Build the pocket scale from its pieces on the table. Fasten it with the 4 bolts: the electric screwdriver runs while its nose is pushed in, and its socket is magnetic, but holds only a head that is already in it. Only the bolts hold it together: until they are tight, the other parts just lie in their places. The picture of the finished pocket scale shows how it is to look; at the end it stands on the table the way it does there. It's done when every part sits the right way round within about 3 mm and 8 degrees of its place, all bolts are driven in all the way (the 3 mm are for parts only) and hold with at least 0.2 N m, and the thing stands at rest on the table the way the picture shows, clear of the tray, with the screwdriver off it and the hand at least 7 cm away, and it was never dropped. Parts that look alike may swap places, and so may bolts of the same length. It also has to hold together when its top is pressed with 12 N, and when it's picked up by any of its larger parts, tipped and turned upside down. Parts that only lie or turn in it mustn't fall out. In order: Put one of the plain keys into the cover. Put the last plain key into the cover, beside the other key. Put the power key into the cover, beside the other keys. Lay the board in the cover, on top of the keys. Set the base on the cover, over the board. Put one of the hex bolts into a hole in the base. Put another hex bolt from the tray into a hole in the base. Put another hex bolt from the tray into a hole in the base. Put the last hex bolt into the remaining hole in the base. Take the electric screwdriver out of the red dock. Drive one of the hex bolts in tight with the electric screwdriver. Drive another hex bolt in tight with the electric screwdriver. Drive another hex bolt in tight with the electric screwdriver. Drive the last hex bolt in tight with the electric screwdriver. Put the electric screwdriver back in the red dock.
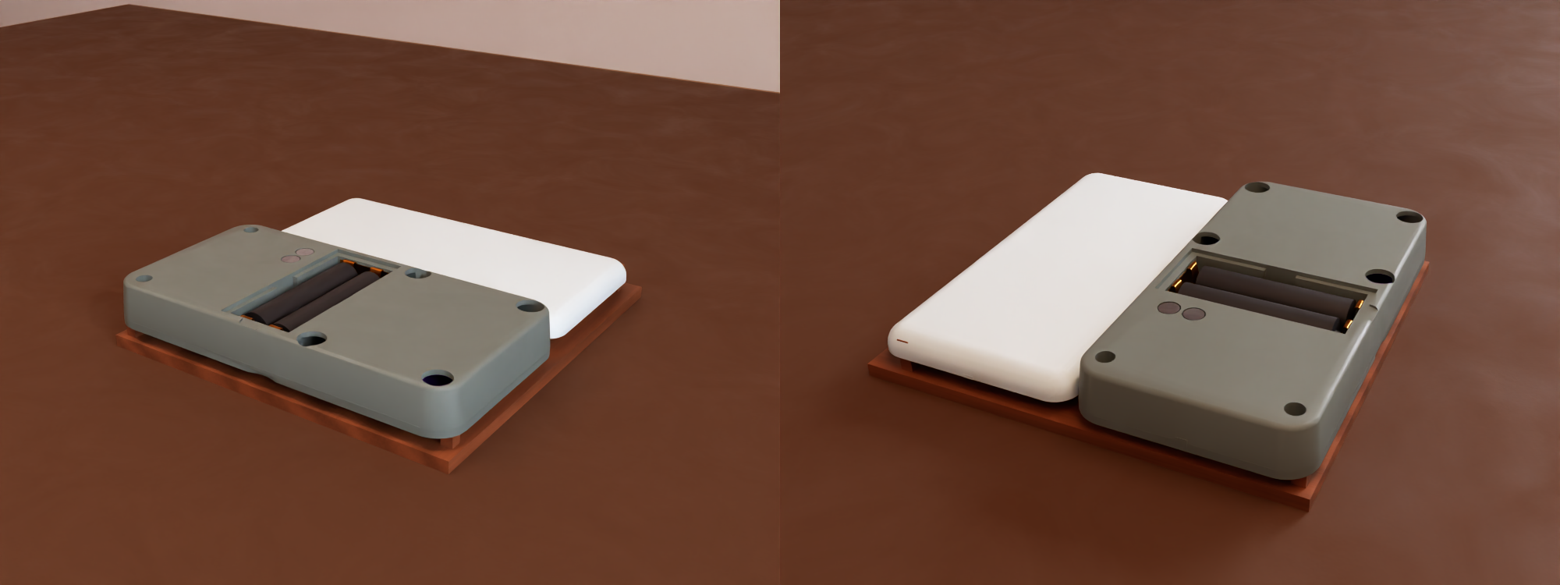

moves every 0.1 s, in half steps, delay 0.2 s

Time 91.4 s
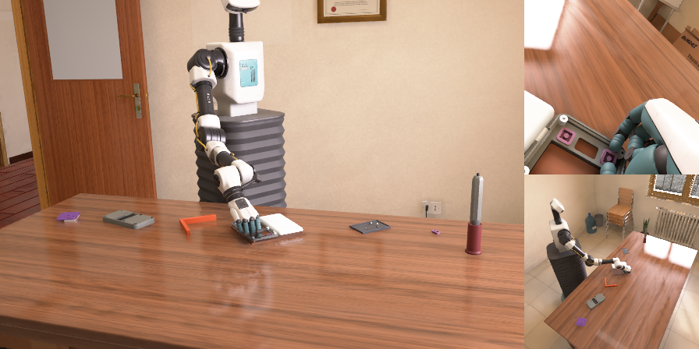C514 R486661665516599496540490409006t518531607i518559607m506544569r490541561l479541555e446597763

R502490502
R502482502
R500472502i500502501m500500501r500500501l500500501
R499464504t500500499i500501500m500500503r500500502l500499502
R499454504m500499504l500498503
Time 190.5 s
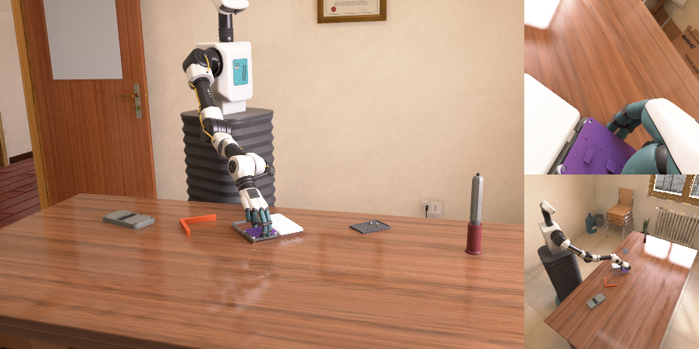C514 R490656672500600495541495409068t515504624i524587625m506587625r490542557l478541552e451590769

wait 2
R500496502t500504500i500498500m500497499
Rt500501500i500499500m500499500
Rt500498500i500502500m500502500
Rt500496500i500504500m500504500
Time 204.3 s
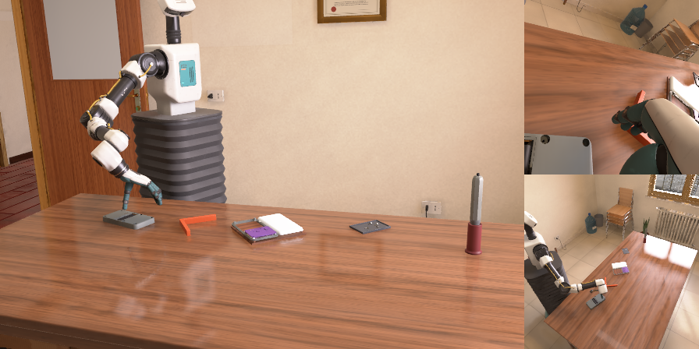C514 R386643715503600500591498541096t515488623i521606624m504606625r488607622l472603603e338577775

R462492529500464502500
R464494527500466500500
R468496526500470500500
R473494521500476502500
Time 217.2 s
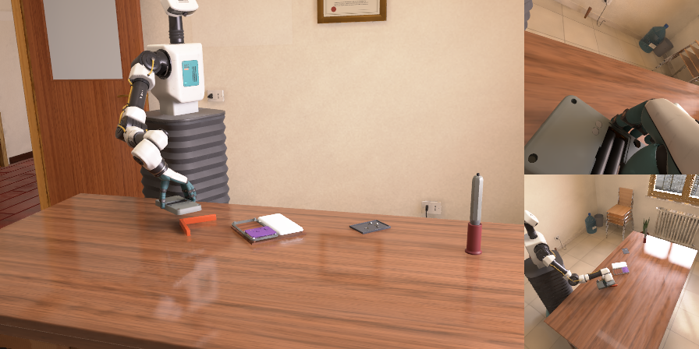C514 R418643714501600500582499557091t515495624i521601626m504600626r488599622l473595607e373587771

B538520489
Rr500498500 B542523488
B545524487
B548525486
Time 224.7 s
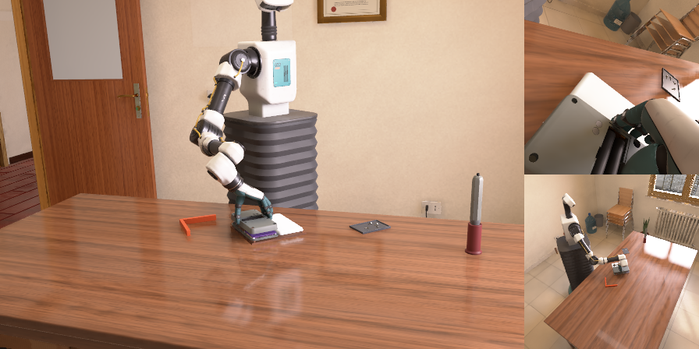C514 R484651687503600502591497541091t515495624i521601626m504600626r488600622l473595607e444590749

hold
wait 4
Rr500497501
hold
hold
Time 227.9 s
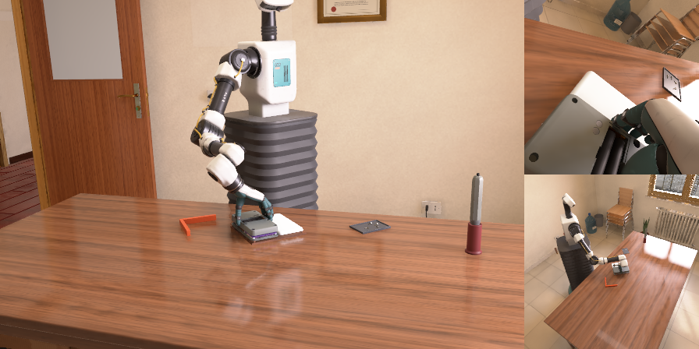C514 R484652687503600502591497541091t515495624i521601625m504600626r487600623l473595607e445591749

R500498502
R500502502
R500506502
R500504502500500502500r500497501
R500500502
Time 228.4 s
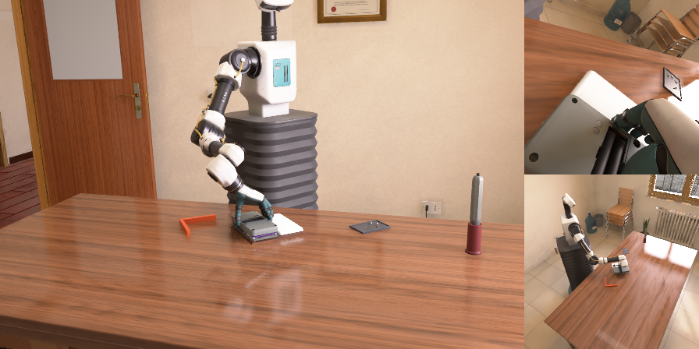C514 R484653687503600502591497541091t515495624i521602625m504600626r487600622l473595607e445591749

hold
Rt501527501i500486502r500499500
Ri500487502
Ri500488502
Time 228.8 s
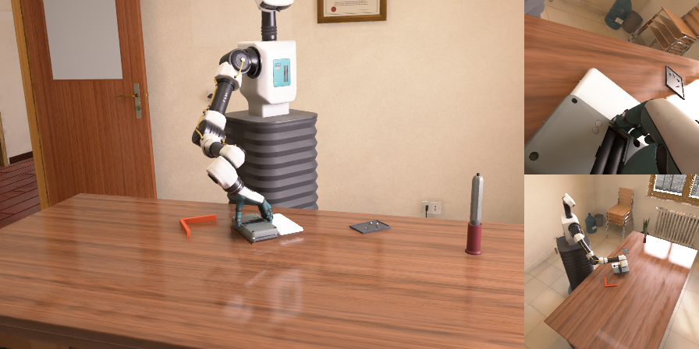C514 R484654687502600502591498541087t515498624i521600626m504600626r487600623l473595607e446591749

Ri500489502
hold
R502498502
R502500502
hold
R502498502
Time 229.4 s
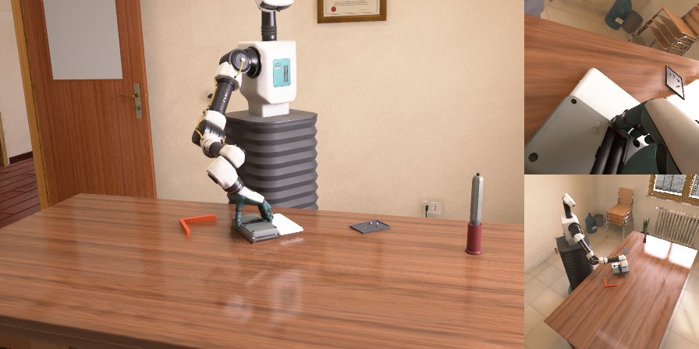C514 R484654687502600502591498541087t515497624i521600626m504600626r487600622l473595607e446591749

R502498502
R499500504
R499500504
R502496502
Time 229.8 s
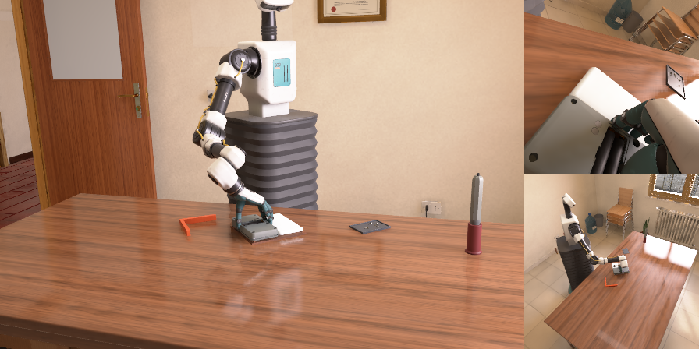C514 R484655687502600502591498541087t515497624i521600626m504600626r487600622l473595607e447591749

R502494502
hold
hold
hold
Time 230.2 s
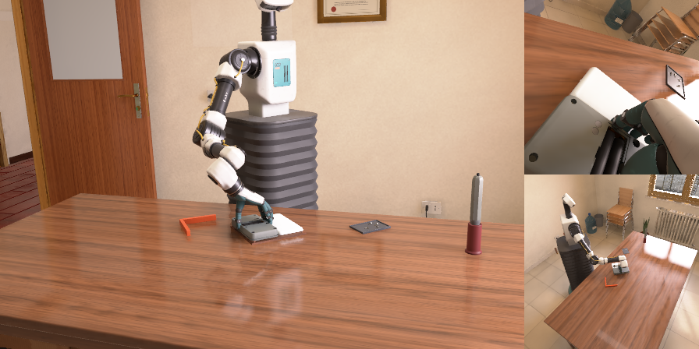C514 R484655687502600502591497541087t515497624i521600626m504599626r487600622l473595607e447591749

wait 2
R499496504
hold
R497496504
Ri499489502
R497496504m501496500
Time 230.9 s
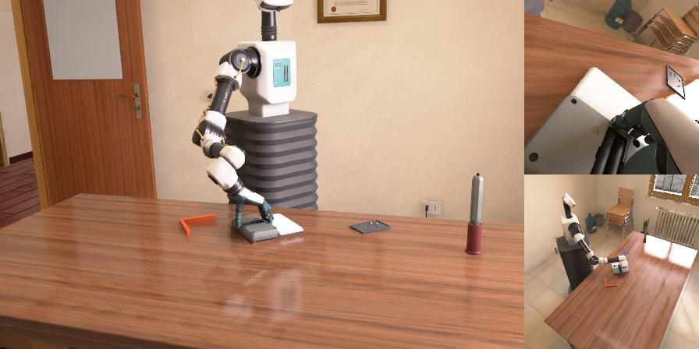C514 R484655687502600502591497541087t515497624i521600626m504600626r487600622l473595607e446591749

R497496504500500500500t501521501i500495501
Rt500509501i500496501m500498500l500501500
R499494504t500499500i501500500m499500500r500501500
Rt501496500i500502500m500503500r500503500l500502499
R500494502t501495500m500505500r500504500l500504498
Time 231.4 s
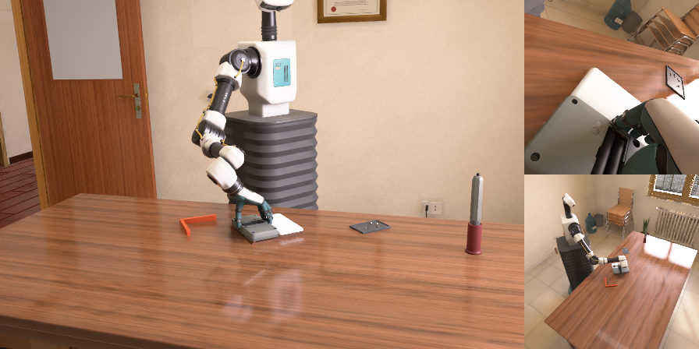C514 R483655687502600502591497541085t514499625i520599626m504599626r487600622l473596607e446591749

Rt501491499i501504499m500505500r500504500l500508496
Ri501504499m500504500r500503499
Ri500504499r500502499l499504498
Rm500502499
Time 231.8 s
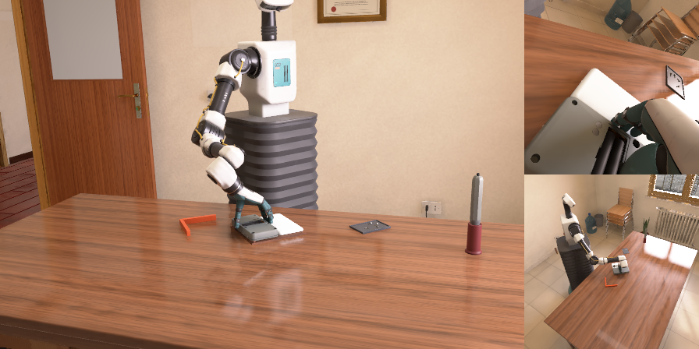C514 R483654687502600502591497541095t515492624i521601626m504604626r487604622l473600604e446591749

Ri500502499r500501500
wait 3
Ri500504499
R500496502i500505498
Ri500504499
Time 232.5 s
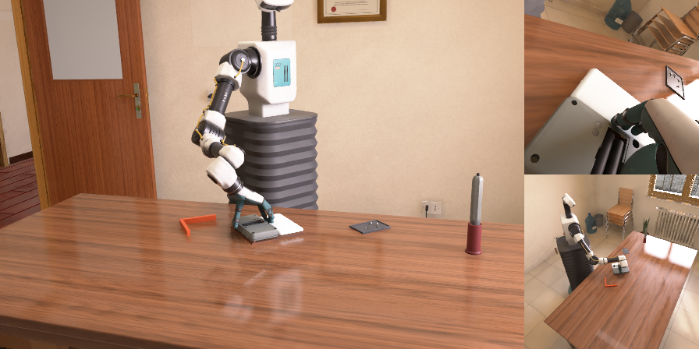C514 R483654687502600502591497541096t515488623i521603625m504607625r487607622l472604602e446591749

Ri500501500
hold
hold
Ri500499500
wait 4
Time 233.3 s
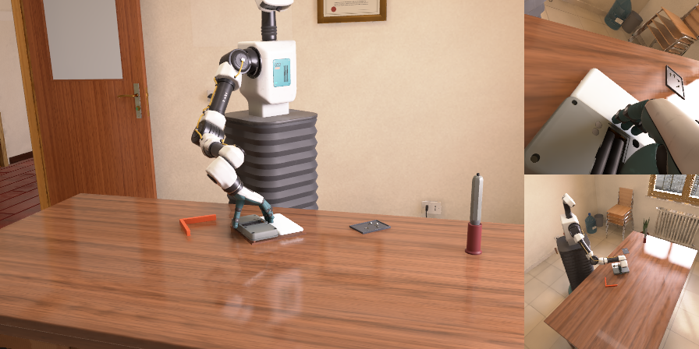C514 R483654687502600502591497541096t515488623i521605624m504607625r487607622l472604602e446591749

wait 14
R503490505
R509470507
R518458517
R540470536
R558488552498500502500
R565496557
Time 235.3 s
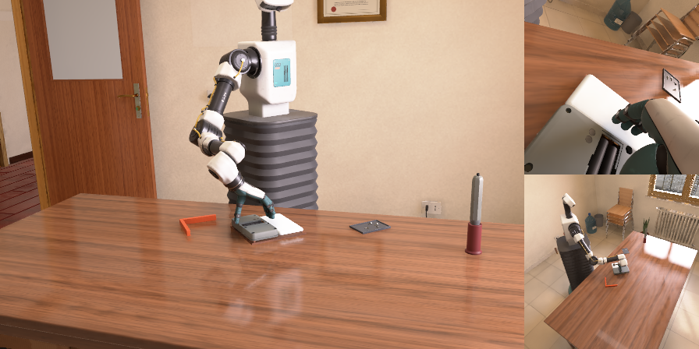C514 R485650688502600502591498541096t515488623i521605624m504607625r487607622l472604602e443591750

R561496553
R556498548500500500500
R549498541
R545500538
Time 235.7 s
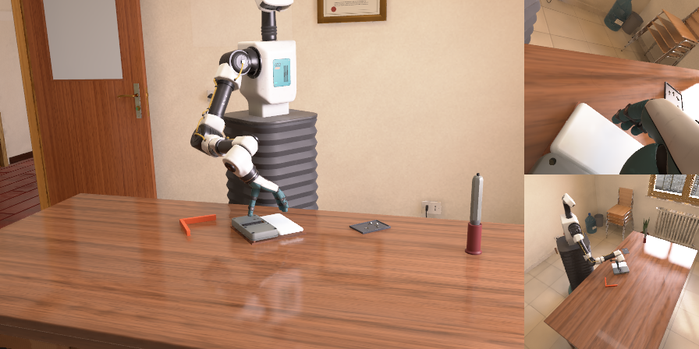C514 R497648699501600500591499541096t515488623i521605624m504607625r487607622l472604602e444597758

R536506531
R524516519498500502500
R511520510
R503520505500500500500
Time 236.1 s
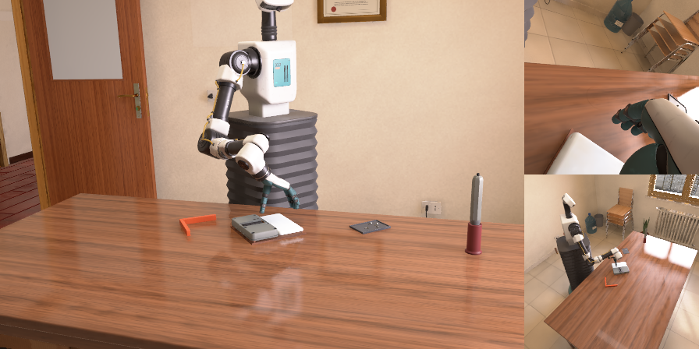C514 R506649707501600500591499541096t515488623i521605624m504607625r487607622l472604602e450602764

R500516502
R498508498
R496502497
R496500499
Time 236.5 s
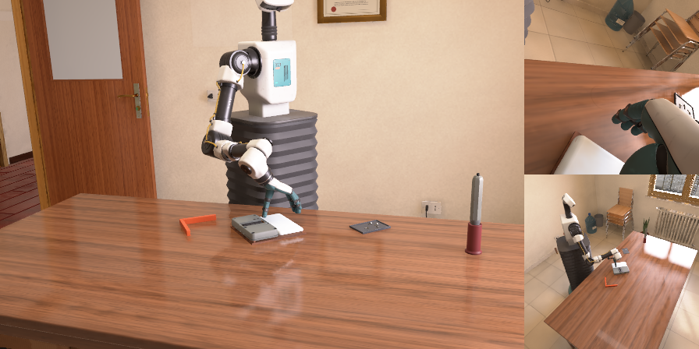C514 R508654708501600500591499541096t515488623i521605624m504607625r487607622l472604602e452603766

R496498501
R496498501
R498498500
hold
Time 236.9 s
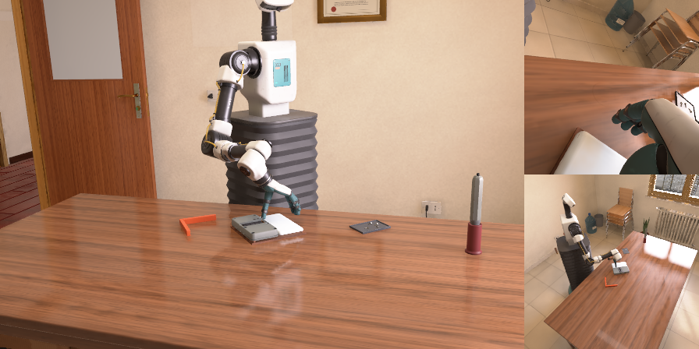C514 R507655707501600500591499541096t515488623i521605624m504607625r487607622l472604602e452603765

hold
R504496503t499499500
R504490503
R498470500
R485456490
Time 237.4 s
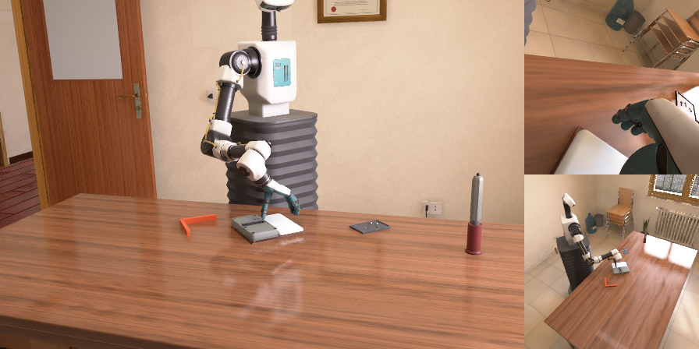C514 R506655707501600500591499541096t515488623i521605624m504607625r487607622l472604602e452603765

R464462469
R444472450
R437480443
R441482446500500498500
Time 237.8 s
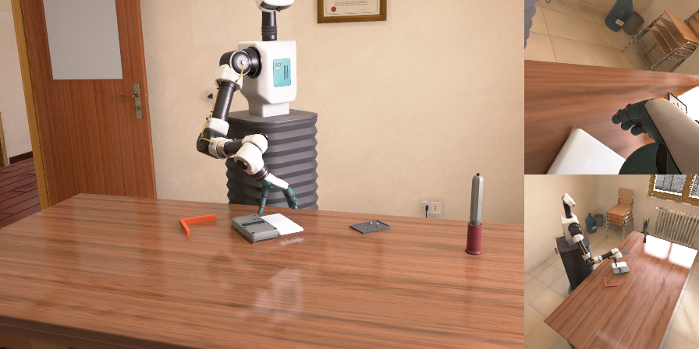C514 R503648704501600500591500541096t515487623i521605624m504607625r487607622l472604602e447600762

R450484453
R457486460
R466490469
R473490476
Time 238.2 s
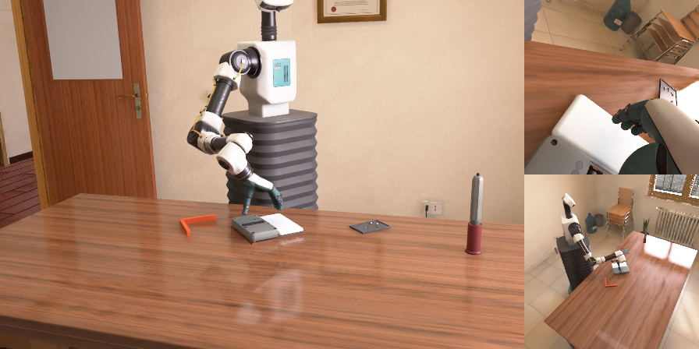C514 R491645693501600500591499541096t515487623i521605624m504607625r487607622l472604602e441592753

R485494490
hold
hold
R502496502
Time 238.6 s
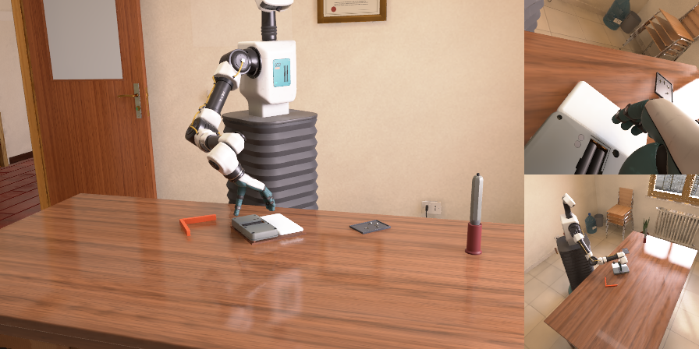C514 R485644687502600500591498541096t515487623i521605624m504607625r487607622l472604602e440589749

hold
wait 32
R502498512
R503502535500500498500
R506508559
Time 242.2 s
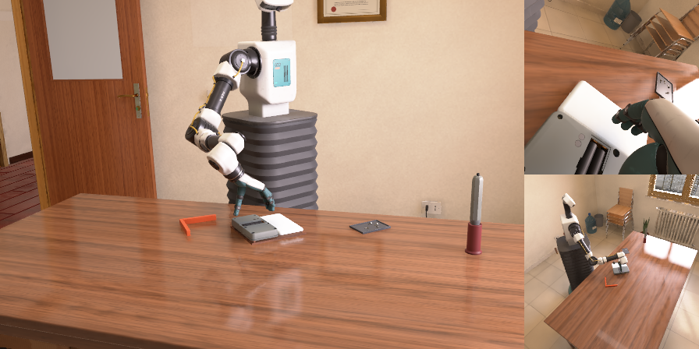C514 R484644687501600500591499541096t515487623i521605624m504607625r487607622l472604602e440589749

R510510576503500496500
R512510578
R510510572503500496500
R509512566
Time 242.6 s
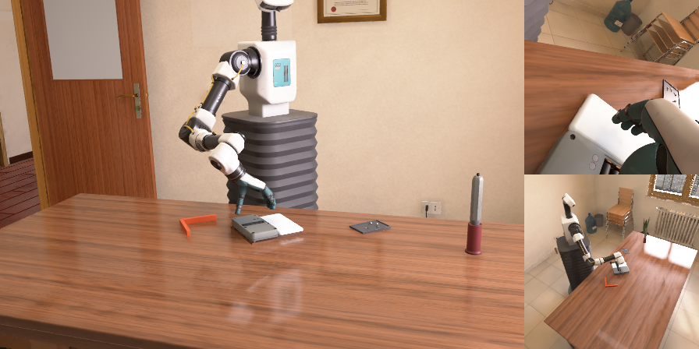C514 R485645695502600500591498541096t515487623i521605624m504607625r487607622l472604602e432589756

R507510555
R506512543500500498500
R506518529
R504524515
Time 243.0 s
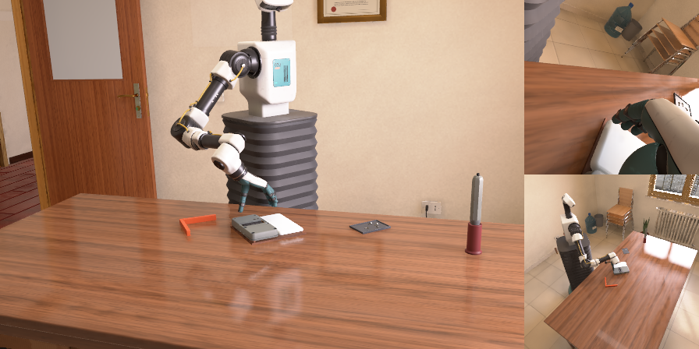C514 R487648711504600501591495541096t515487623i521605624m504607625r487607622l472604602e424589765

R501522504
R500514498
R503508496
R503504494
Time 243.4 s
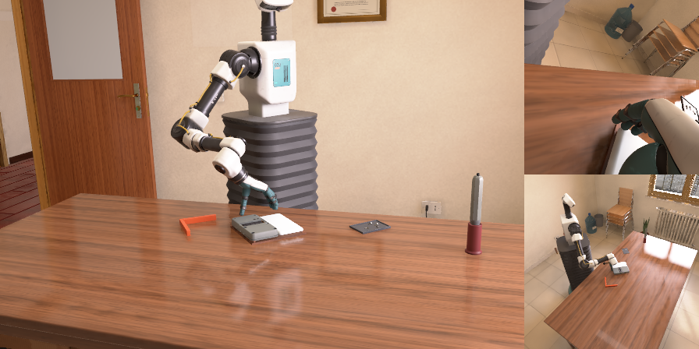C514 R488653715505600502591494541096t515487623i521605624m504607625r487607622l472604602e425591768

R505502497
R505500497
R503498496
R503498496
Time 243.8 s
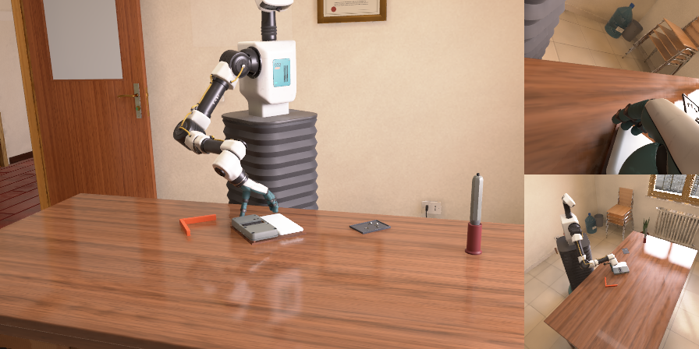C514 R488655714505600502591494541096t515487623i521605624m504607625r487607622l472604602e427592768

R503496496
R505496497
R505498497
hold
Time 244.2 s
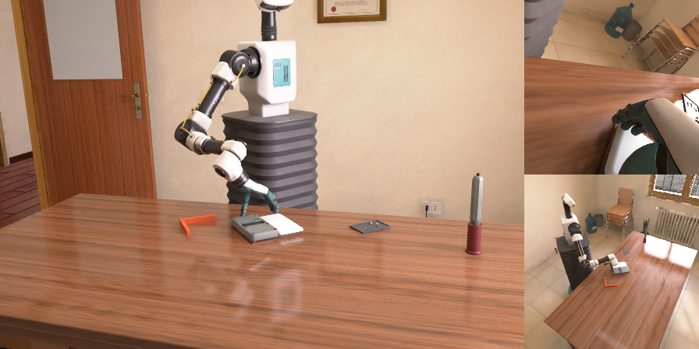C514 R488655713505600502591494541096t515487623i521605624m504607625r487607622l472604602e428593768

R502498498t498501500
R500498502
R497498508t497501500
R497490510
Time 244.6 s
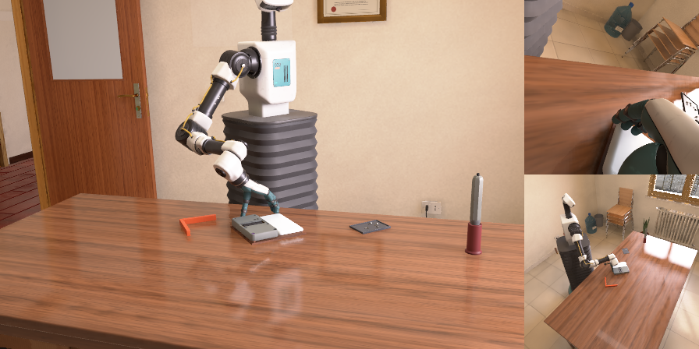C514 R489655713505600502591495541096t517487623i521605624m504607625r487607622l472604602e429593767

R497470504
R498458484t501500500
R494464453500500502500
R492476428499500504500
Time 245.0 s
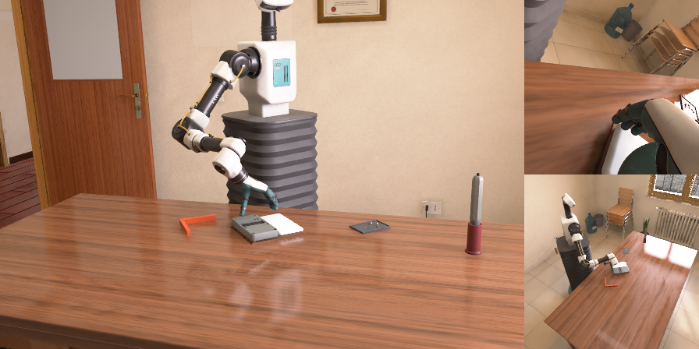C514 R488651713505600501591495541096t514488623i521605624m504607625r487607622l472604602e425591767

R491482420
R492484426499500504500
R494484441
R494484453497500504500
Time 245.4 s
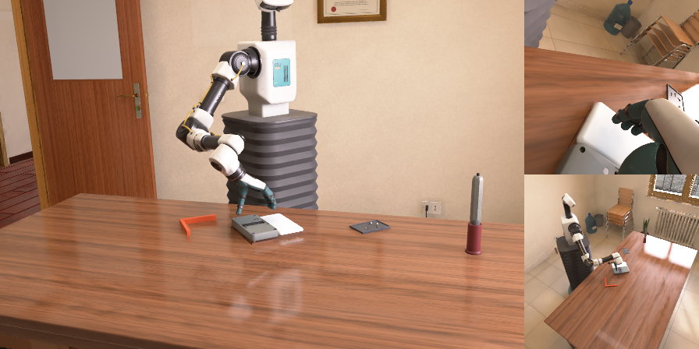C514 R486647700504600501591496541096t516488623i521605624m504607625r487607622l472604602e431590758

R495486459
R498488469
R500492484
hold
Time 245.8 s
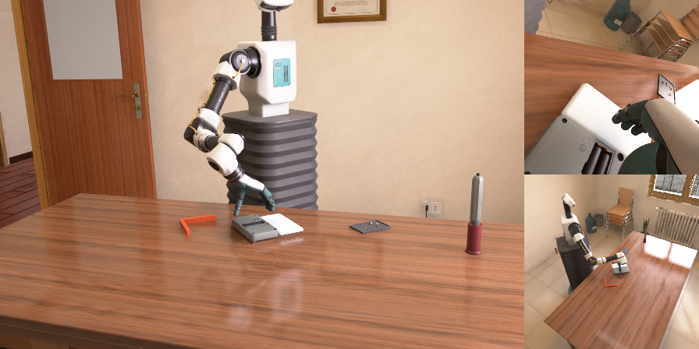C514 R484644688502600501591498541096t516488623i521605624m504607625r487607622l472604602e439589751

hold
hold
hold
hold
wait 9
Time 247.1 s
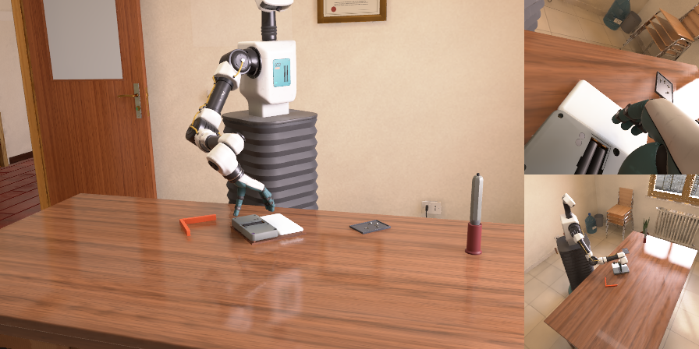C514 R484644687502600500591498541096t516488623i521605624m504607625r487607622l472604602e441589749

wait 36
Ri499500500m500487500r500495501
Ri497500500m501461491r500472499l501485506
Ri495500500m502444468r502440477l505454502
Rm502455454r503442452l508438477
Ri497500500m502478461r500468449l505454454
Rr500493472l502484460
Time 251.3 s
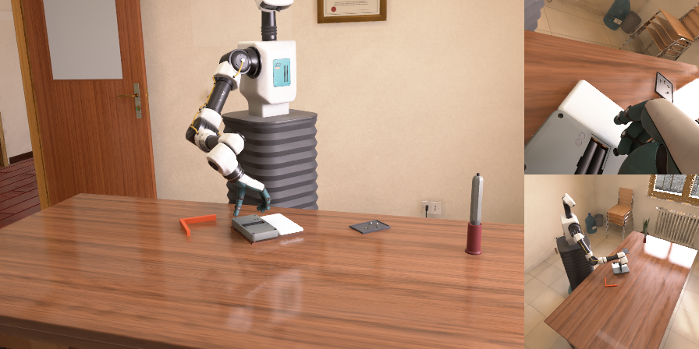C514 R484644687502600500591498541078t516488623i517606624m505555604r491558610l475570608e441589749

Rr500500490l500499479
Rr500501497l501500496
Rr501501497l501500498
Rr501500498l501500498
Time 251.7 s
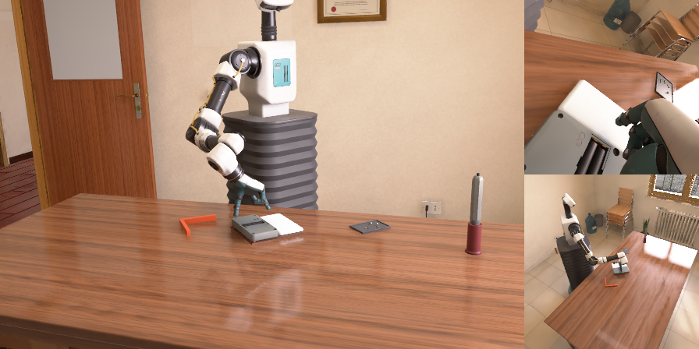C514 R484644687502600500591498541071t515488623i515606624m506543575r489540569l478539562e441589749

hold
Rl500500499
B501501503
B505504514
B511509530
B516513546
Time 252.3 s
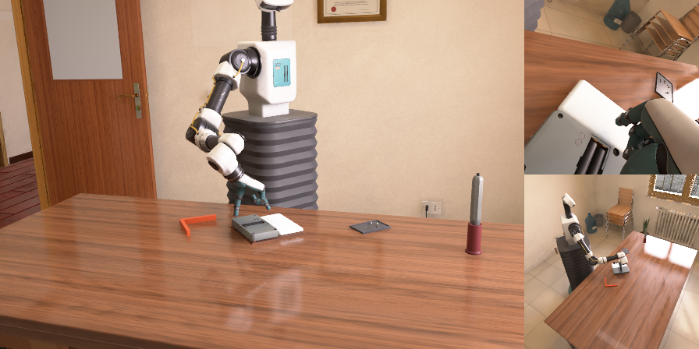C514 R485644687502600500591498541071t515488623i515606624m506543575r490540566l479539560e441589749

B519517558
B522519565
B523520568
B522519565
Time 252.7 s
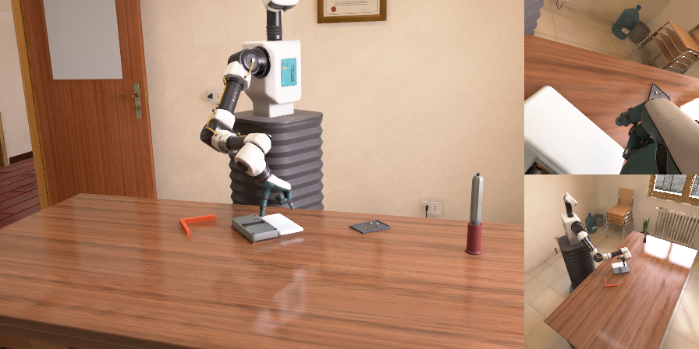C514 R510644683502600500585498552071t515488623i515606624m506543575r490540566l479539560e459589739

B519517558
R495496503 B516514547
B511510533
B505504516
